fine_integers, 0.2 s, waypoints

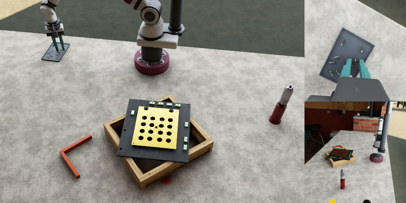R -30 -478 22, -9 -3 -100, -36 93 0, 19. Camera 1135 170 966, -67 -10 -73, -15 99 0
-2984,-47844,2190,5596,-29931,243,1900

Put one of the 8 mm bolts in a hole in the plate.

-3050,-47847,2701,5599,-29929,221,2101
